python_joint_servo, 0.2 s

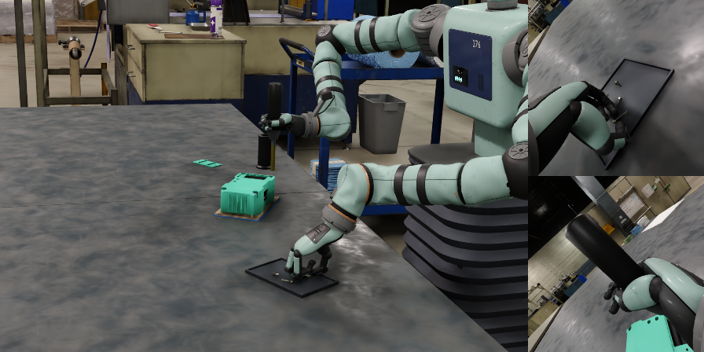R joints 64 69 -101 123 -20 -90 -116, 498 -198 196, 70 72 2, 72 -70 -2, 0, tips 13 50 97, 19 38 102, 3 26 98. L joints 40 53 -54 98 50 -70 92, 515 236 0, -7 -14 -99, -97 -21 10, 5, tips 15 -26 90, 15 -51 90, 5 -37 62. Torso joints 247. Base. Camera 919 1482 566, -24 -93 -27, -97 24 3
right.servo_j([1.109, 1.201, -1.769, 2.153, -0.357, -1.578, -2.022])
right.gripper.move(0.000)
right.move_thumb(0.013, 0.050, 0.097)
right.move_index(0.019, 0.038, 0.102)
right.move_middle(0.003, 0.026, 0.098)
left.servo_j([0.706, 0.920, -0.939, 1.705, 0.880, -1.229, 1.606])
left.gripper.move(0.005)
left.move_thumb(0.015, -0.026, 0.090)
left.move_index(0.015, -0.051, 0.090)
left.move_middle(0.005, -0.037, 0.062)
torso.move(0.247)
base.move(0.000, 0.000, 0.000)

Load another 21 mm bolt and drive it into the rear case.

right.servo_j([1.113, 1.202, -1.770, 2.155, -0.352, -1.574, -2.028])
right.move_thumb(0.013, 0.062, 0.089)
right.move_index(0.014, 0.024, 0.094)
right.move_middle(0.002, 0.025, 0.098)
left.servo_j([0.704, 0.918, -0.940, 1.701, 0.878, -1.225, 1.604])
left.gripper.move(0.006)
left.move_index(0.014, -0.053, 0.092)
